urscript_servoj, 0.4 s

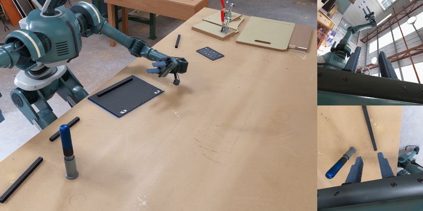R joints 49 96 -16 78 -85 111 73, 329 -611 261, 24 7 -97, -97 -8 -24, 34. L joints 53 24 -40 53 -28 95 36, 520 99 165, -32 -90 29, 58 6 81, 40. Torso joints 252. Base. Camera 1249 -1188 991, -39 72 -58, 87 48 2
servoj([0.8466, 1.6783, -0.2738, 1.3700, -1.4749, 1.9338, 1.2694]) # right
rq_move(177) # right
servoj([0.9296, 0.4139, -0.6944, 0.9284, -0.4927, 1.6614, 0.6224]) # left
rq_move(163) # left
set_torso([0.252])
set_base([0.000, 0.000, 0.0000])

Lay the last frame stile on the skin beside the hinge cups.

servoj([0.7695, 1.5817, -0.4087, 1.2784, -1.4773, 1.8750, 1.2120]) # right
servoj([0.9273, 0.4130, -0.6952, 0.9264, -0.4939, 1.6629, 0.6192]) # left
set_base([0.000, 0.000, 0.0003])
